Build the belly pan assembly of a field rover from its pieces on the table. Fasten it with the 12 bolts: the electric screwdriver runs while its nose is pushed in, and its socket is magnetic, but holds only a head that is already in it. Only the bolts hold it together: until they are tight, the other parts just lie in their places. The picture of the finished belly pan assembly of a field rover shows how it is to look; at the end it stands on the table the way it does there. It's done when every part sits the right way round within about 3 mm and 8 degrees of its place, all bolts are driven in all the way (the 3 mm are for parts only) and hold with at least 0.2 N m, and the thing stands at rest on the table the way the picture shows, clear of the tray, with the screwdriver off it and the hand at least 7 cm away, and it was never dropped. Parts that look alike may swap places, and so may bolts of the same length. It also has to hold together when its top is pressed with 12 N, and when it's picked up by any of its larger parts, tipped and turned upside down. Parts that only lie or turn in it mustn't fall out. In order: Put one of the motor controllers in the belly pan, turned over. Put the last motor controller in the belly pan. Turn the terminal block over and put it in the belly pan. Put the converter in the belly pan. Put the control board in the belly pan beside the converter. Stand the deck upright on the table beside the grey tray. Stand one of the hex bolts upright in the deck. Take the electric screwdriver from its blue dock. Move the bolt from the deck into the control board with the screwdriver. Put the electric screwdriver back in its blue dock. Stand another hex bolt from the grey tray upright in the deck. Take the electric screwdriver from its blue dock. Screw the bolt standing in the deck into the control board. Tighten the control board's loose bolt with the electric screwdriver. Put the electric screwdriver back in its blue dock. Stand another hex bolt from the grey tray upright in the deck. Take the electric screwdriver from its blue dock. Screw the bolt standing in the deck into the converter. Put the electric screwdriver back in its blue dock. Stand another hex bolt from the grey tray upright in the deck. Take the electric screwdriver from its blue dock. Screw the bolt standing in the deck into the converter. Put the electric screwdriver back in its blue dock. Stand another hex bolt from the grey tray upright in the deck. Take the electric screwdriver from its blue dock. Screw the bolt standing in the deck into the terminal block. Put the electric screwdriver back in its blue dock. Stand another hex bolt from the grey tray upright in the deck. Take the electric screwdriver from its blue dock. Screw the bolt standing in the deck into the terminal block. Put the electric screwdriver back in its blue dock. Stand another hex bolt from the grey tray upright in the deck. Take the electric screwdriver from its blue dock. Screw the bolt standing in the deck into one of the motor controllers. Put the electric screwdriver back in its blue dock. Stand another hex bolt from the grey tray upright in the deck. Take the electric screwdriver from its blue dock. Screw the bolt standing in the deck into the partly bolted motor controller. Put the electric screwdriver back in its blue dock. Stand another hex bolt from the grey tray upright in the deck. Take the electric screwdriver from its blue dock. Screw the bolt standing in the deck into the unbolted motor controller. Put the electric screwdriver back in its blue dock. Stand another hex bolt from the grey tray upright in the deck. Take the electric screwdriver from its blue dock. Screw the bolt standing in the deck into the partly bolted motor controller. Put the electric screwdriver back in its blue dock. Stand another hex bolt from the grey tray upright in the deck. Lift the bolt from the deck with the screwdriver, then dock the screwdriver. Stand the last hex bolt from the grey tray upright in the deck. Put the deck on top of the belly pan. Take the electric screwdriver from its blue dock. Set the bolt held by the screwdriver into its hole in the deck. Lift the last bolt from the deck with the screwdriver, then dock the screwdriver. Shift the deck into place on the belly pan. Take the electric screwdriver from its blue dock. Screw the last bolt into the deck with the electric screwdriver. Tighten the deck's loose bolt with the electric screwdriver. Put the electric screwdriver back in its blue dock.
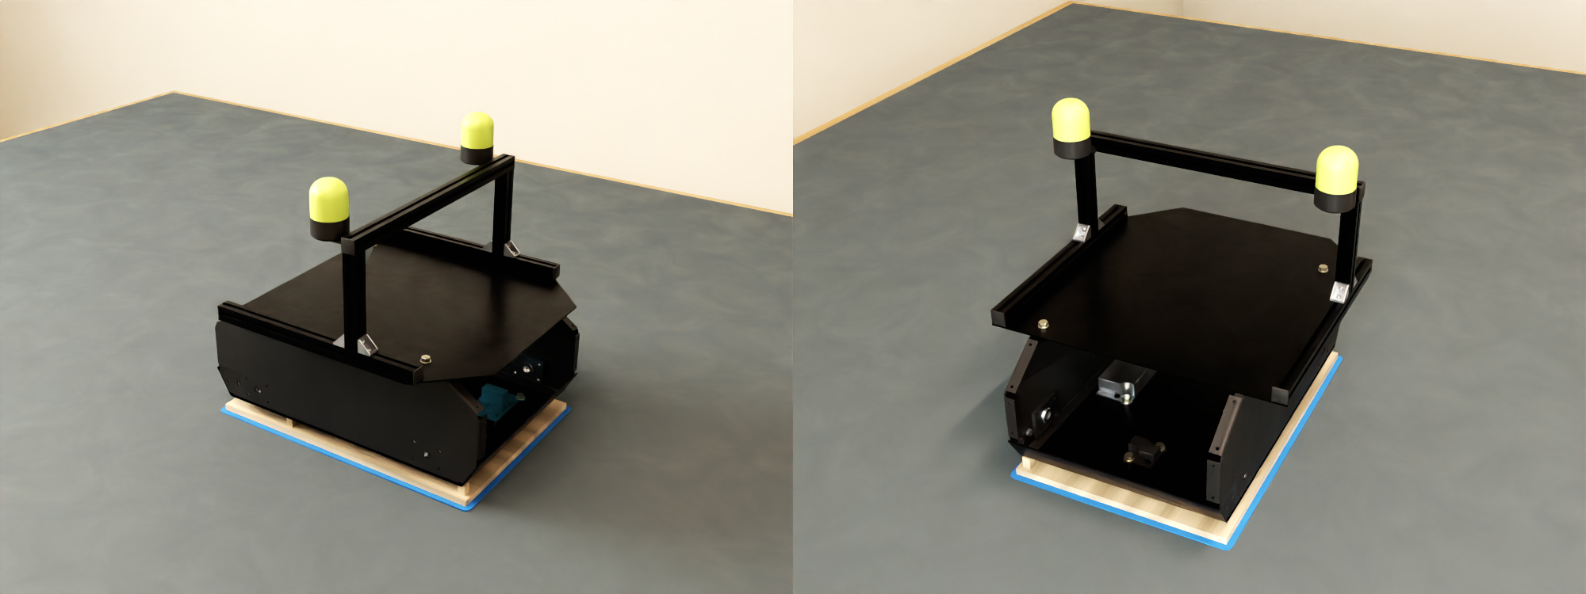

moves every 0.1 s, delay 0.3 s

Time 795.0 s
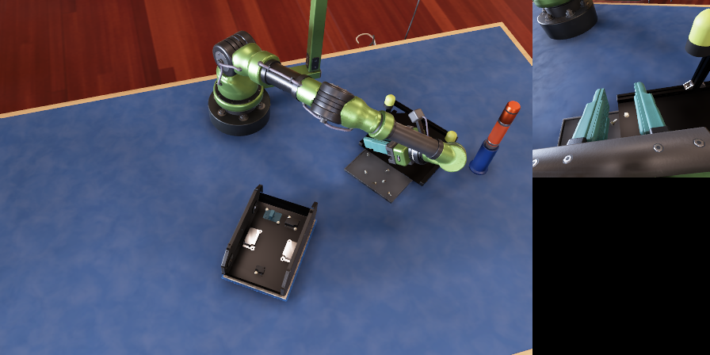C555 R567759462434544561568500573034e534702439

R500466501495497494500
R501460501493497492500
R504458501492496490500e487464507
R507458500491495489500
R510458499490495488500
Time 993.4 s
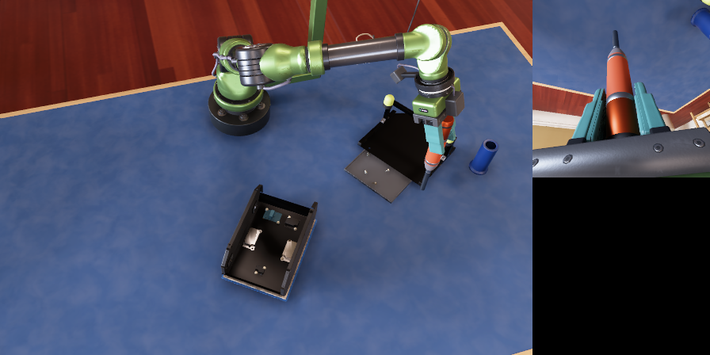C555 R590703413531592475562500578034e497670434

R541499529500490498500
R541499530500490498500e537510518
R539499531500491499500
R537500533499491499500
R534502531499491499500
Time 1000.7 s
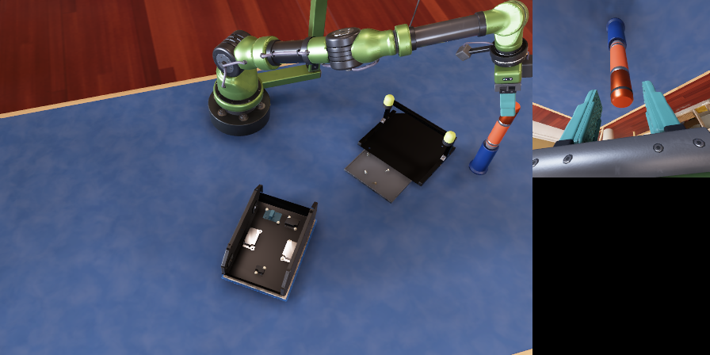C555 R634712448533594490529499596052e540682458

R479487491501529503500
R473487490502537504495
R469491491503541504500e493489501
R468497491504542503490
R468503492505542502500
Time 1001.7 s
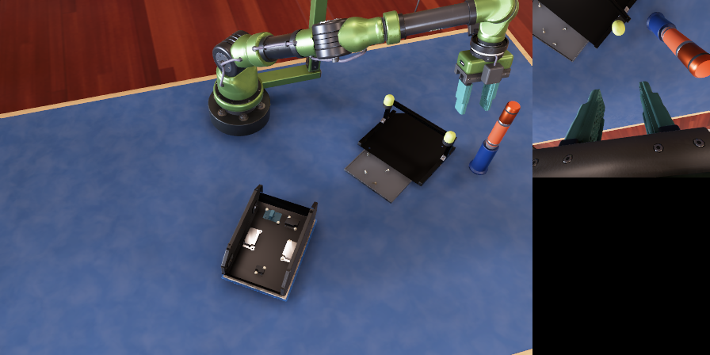C555 R610708440505597477598499519045e533673455

R470529495504543498500e476513468
R472531495504542497495
R473534495504542496500
R474537496503540496500e472527469
R475540496502538497500
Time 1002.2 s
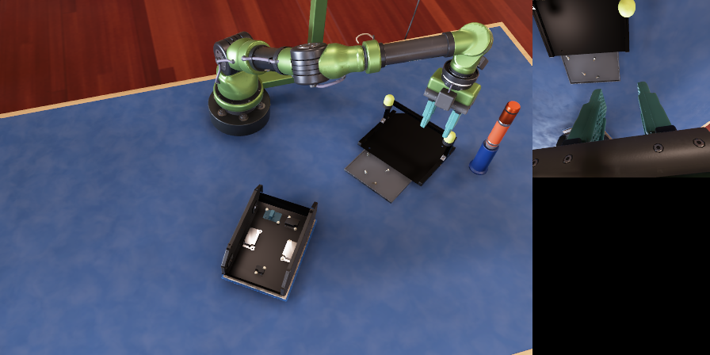C555 R593721437492599488581500442041e521676441

R477542496502535497497
R480543496501533497507e475536478
R482542496500530497500
R484541496500527497500
R486535497500521497500
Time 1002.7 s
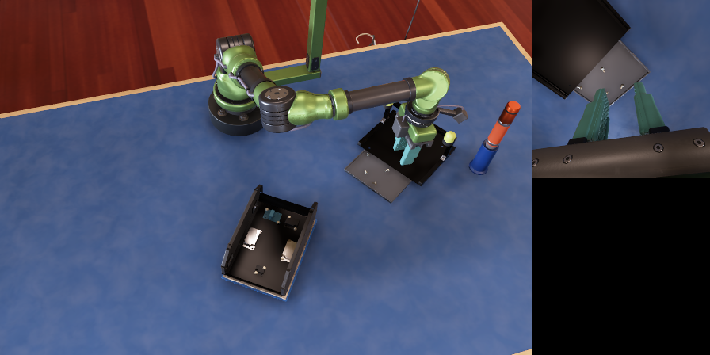C555 R579742435495600499522500402033e506691425

R489525498500515498500e488533493
R494514499500509499503e495533496
R498505499
R499501499500500501496
hold
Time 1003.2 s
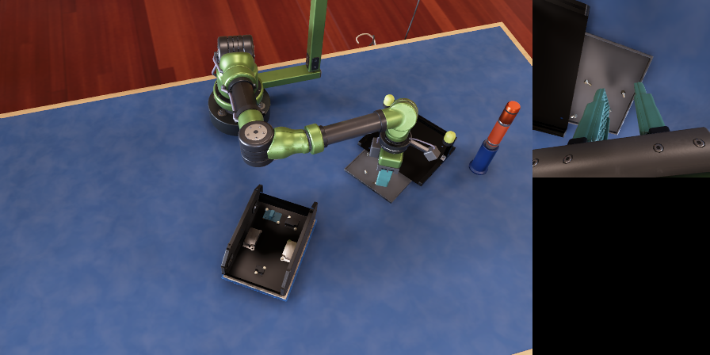C555 R571762433500600500477500403033e495710417

R500500501500500500500
R500500501500500500506
hold
hold
hold
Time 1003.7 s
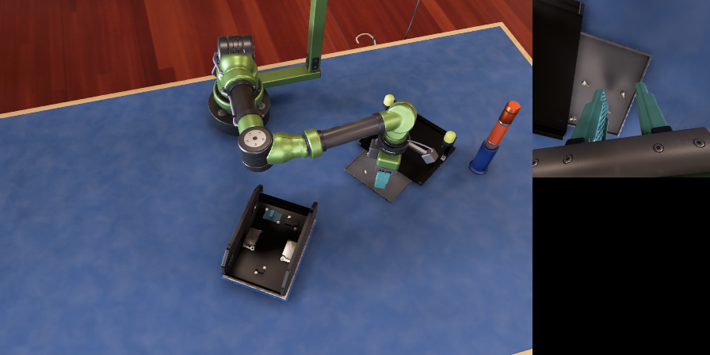C555 R570763433500600500474500404033e495714417

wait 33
R500500500500500500492
hold
hold
hold
hold
R500500500500500500492
hold
R500500499500500500493
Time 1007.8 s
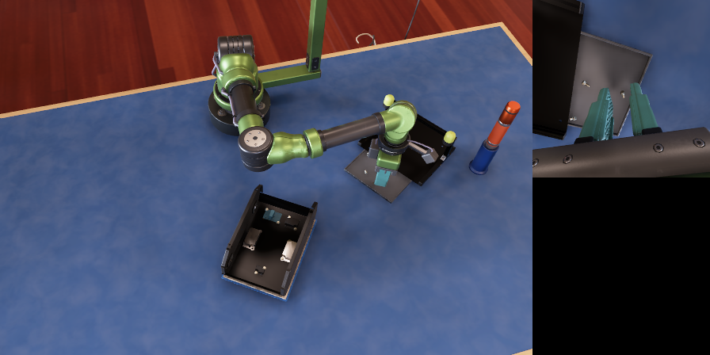C555 R570763433500600500474500403024e495714417

hold
R500500500
R501501500
R501504500
R501507500
R501509501500499500500
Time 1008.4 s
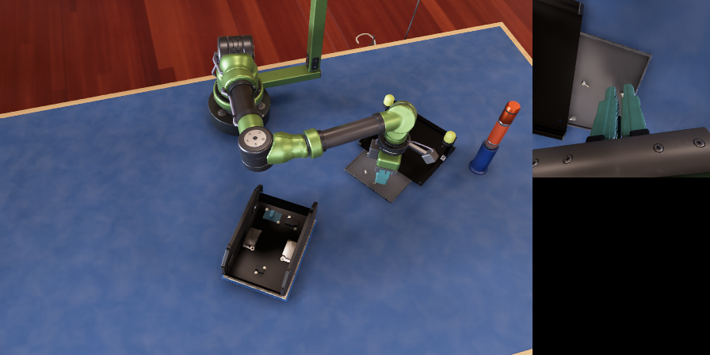C555 R570763433500600500474500403009e495714417

R501510501
R500510500e500510500
R500508500
R500504500
hold
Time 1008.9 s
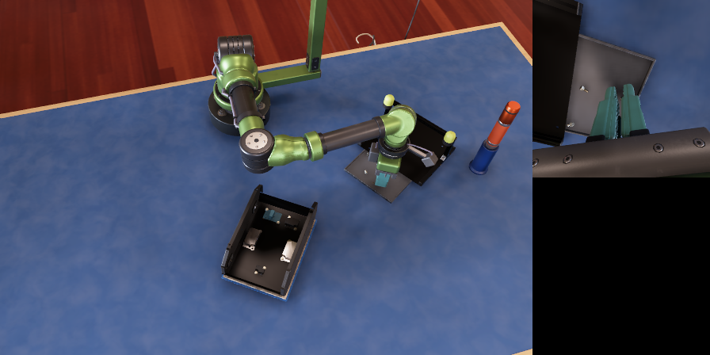C555 R571767433500600500475500403009e495716417

hold
R500500500500500500497
hold
R500500500500500500497
R500500500500500500497
R500500500500500500497
hold
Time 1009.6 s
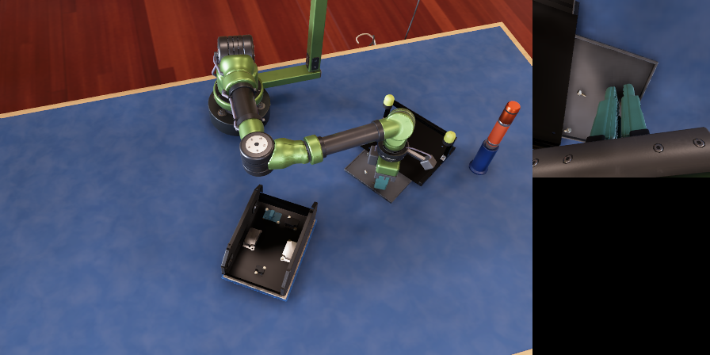C555 R571769433500600500475500403009e495718417

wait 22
R500497500500499499500
R500492501499498499500
R501486502499493497500
R502482505499485494500
R503482508500475490500
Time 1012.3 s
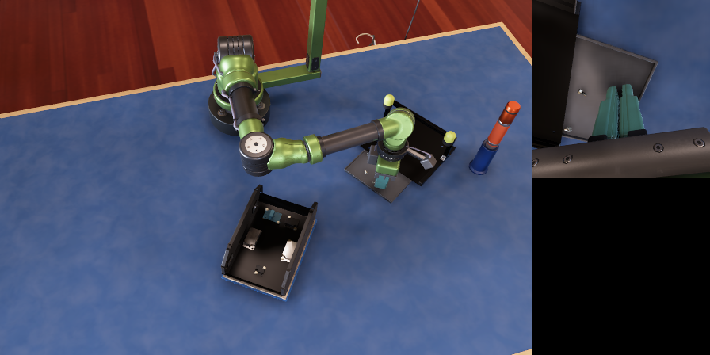C555 R571768433501600500476500403006e495718417

R504484512501467486500e481508497
R503488515503463484500
R503491516505461484500
R502493517507461485500e484520500
R501494518509461486500
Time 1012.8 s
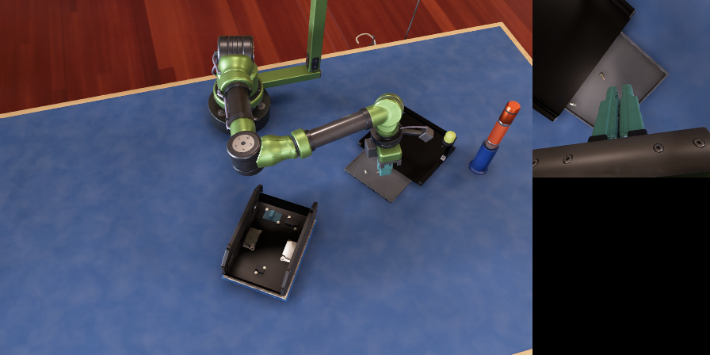C555 R572759437518598504519500402006e489716416

R500496518511461488500e498518502
R499497519513461489500
R498498519515461491500
R497500518516460494500e523501502
R495501517516460496500
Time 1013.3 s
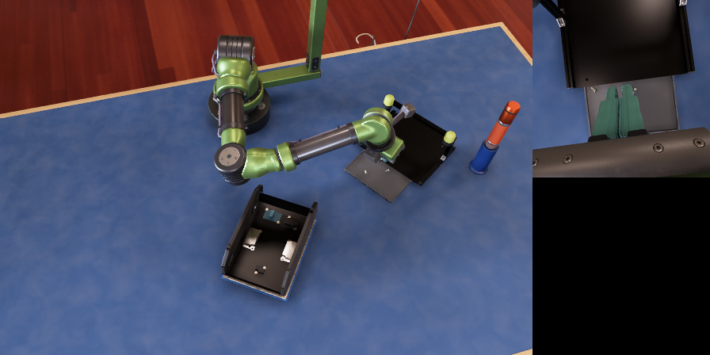C555 R573756447528588539581500441006e482726416

R493502517516460498500e539489505
R492504516516461501500
R492506514516461504500
R492507511514464505500e554479519
R493507509512468505500
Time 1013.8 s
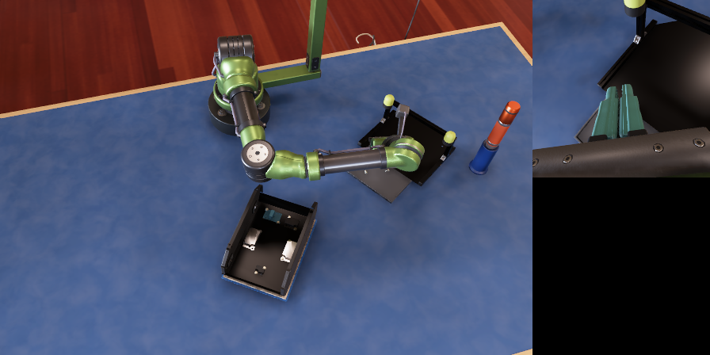C555 R570756457490568573599501513006e496725418

R494508507510473506500
R496506504507479505500
R497504503505486503500
R499502501503493501500
hold
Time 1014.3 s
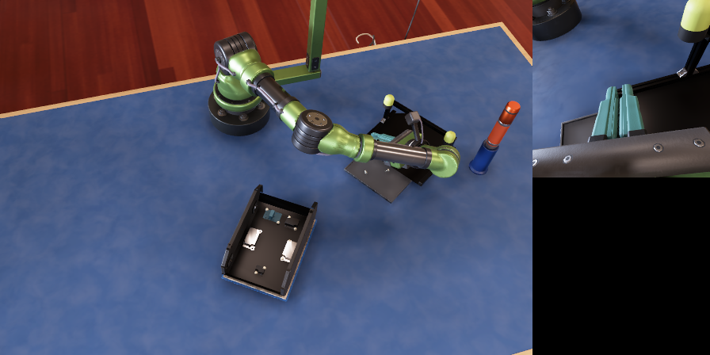C555 R567760462441547566575501567006e524714429

hold
hold
hold
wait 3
R499501500e501497501
R499503500
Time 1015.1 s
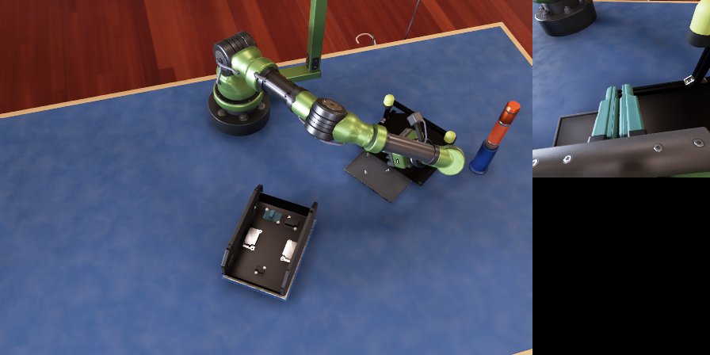C555 R566761462434544561568500573006e531710435

R499504500
R499505500e502499502
R500504500
R500503500
R500503500e502497502
R500502500
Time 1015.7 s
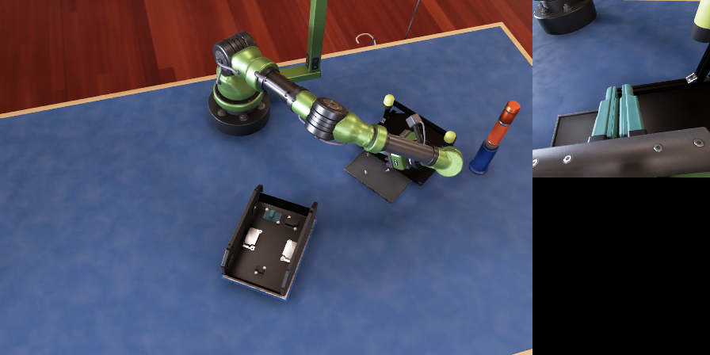C555 R566763462434544561568500573006e532710435

R500502499
hold
R500502500
hold
R500501501
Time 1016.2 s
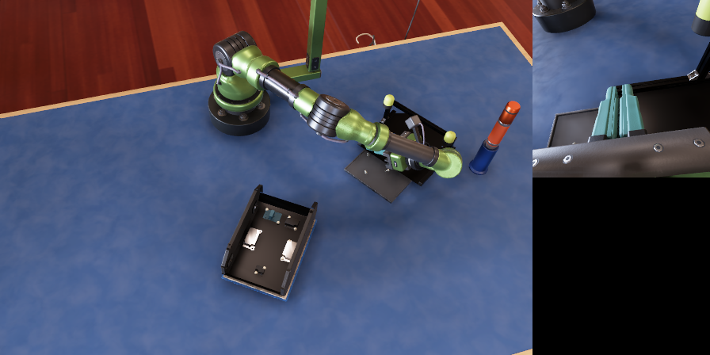C555 R566764462434544561568500573006e533709436

hold
hold
hold
hold
hold
R501500501
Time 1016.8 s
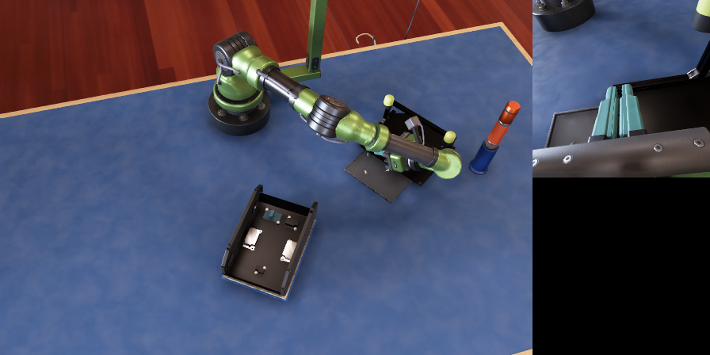C555 R566765462434544561568500573006e533709436

R501500502
hold
R500500500500500500505
hold
hold
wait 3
